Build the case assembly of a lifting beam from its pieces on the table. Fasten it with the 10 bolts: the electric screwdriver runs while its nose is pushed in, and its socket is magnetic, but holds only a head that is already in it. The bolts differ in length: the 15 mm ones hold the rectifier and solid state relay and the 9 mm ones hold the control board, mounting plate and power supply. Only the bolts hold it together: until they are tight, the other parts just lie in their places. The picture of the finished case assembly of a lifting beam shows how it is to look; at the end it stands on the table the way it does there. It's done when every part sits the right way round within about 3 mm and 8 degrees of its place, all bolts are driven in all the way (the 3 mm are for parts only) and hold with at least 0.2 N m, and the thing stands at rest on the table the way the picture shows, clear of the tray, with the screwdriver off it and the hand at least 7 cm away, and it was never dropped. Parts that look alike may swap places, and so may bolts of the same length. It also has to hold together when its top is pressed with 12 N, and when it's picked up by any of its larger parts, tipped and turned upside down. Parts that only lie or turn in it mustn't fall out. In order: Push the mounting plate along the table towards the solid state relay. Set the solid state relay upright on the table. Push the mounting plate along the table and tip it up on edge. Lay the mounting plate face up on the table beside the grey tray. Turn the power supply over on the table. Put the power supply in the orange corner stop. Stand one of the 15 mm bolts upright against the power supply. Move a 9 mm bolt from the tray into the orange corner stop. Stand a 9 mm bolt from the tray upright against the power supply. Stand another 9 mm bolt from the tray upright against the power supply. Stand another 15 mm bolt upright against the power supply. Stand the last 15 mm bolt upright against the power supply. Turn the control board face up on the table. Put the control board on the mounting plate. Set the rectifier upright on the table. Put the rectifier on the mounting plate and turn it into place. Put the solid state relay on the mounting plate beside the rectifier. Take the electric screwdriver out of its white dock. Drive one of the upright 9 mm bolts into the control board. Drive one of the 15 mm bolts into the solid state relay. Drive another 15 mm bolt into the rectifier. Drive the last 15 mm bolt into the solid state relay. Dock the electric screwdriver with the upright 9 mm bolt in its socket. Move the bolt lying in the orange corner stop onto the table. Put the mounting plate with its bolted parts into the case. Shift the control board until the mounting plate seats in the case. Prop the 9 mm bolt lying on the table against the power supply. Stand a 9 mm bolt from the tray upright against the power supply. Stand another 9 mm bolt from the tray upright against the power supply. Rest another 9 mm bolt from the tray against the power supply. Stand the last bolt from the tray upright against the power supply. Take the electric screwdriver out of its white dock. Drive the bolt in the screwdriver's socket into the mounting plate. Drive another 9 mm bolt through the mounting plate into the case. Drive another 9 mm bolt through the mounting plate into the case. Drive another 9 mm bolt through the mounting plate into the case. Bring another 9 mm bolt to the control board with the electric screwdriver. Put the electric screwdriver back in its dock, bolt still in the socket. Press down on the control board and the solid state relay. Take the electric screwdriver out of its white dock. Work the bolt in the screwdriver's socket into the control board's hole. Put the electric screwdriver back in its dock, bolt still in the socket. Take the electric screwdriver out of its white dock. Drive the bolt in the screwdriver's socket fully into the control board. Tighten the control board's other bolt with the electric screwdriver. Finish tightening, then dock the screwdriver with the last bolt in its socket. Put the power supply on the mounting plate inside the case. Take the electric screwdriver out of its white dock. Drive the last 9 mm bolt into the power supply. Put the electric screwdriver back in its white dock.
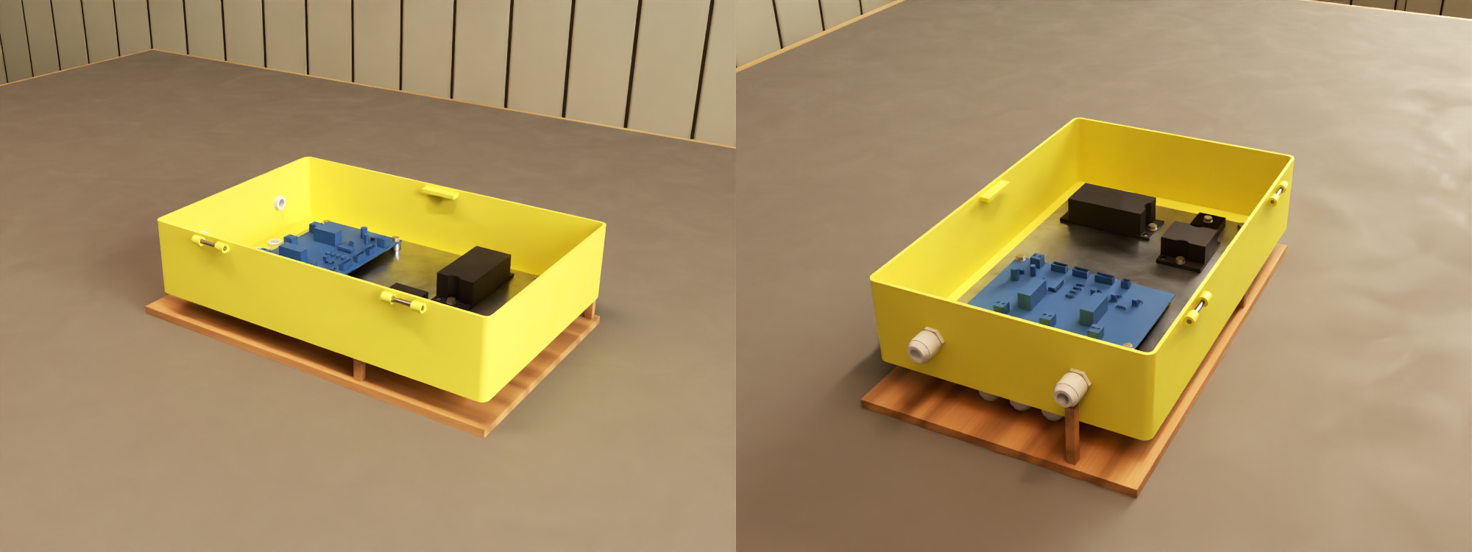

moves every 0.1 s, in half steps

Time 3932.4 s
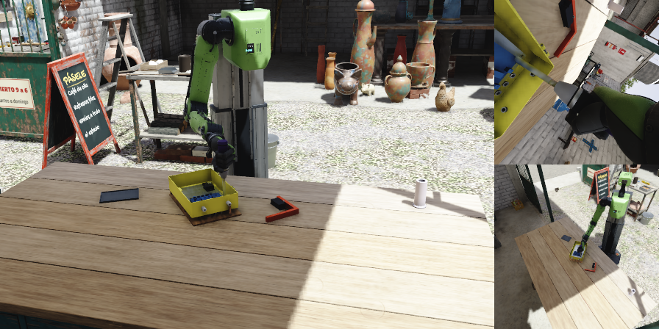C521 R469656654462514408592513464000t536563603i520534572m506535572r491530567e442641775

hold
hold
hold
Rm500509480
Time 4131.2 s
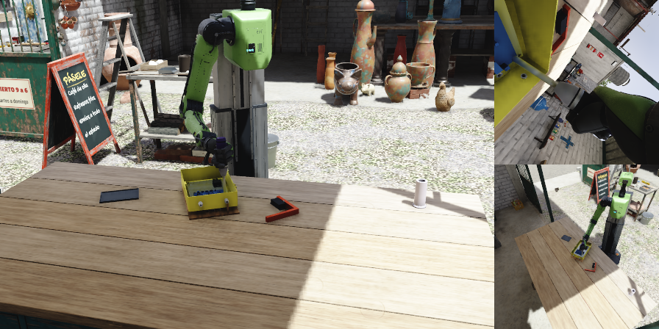C521 R469656664474497404597499474000t537565602i520534573m505534572r491530566e435641785

hold
hold
hold
Rr500513486
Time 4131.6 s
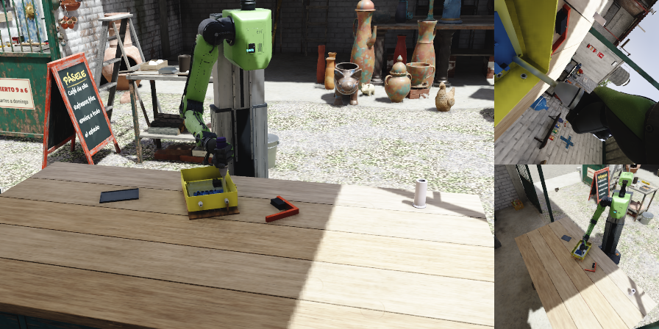C521 R469656664474496404597499474000t537565602i520535573m506534572r491530566e435641785

hold
hold
Rt497508494
hold
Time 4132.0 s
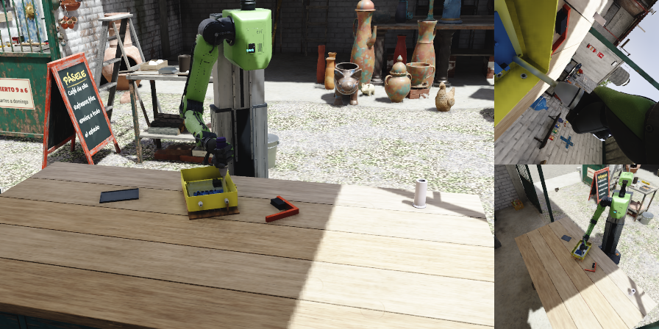C521 R469655664474496404597499474000t537565602i520534573m506534572r491530566e435641785

hold
hold
Rt497507496r499513487
hold
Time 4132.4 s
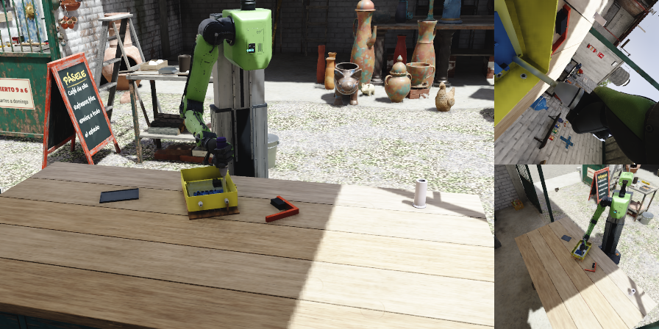C521 R469655664474496404597499474000t536566601i520534573m506534572r491530566e435641785

Rm500511483
hold
hold
R473524526497494493500t497506496
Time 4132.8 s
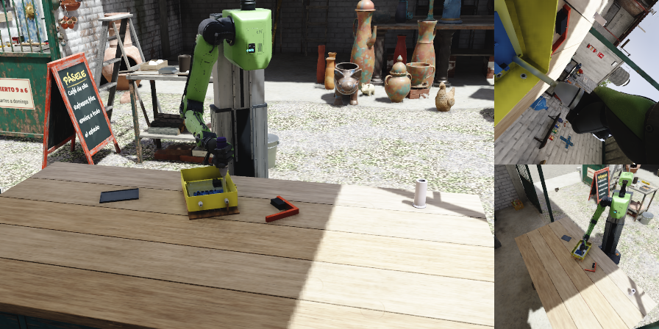C521 R469655664474496404597499474000t536566601i520534573m505534572r491530566e435641785

R474524521499496494500
R478522515502496495500
R483520510503498496500r498513487
R485518505505500497500
